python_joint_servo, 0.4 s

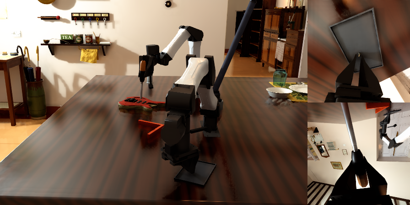R joints 29 3 133 -43 43 -5, 384 18 937, 25 97 -4, -97 24 -5, 27. L joints -71 49 59 74 91 -35, 175 709 778, -3 -3 -100, -59 81 -1, 14. Camera 263 1599 1262, 4 -96 -28, -100 -4 1
right.servo_j([0.507, 0.056, 2.329, -0.758, 0.758, -0.094])
right.gripper.move(0.027)
left.servo_j([-1.231, 0.849, 1.038, 1.292, 1.588, -0.603])
left.gripper.move(0.014)

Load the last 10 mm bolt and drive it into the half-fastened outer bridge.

right.gripper.move(0.017)
left.servo_j([-1.232, 0.849, 1.047, 1.282, 1.588, -0.603])
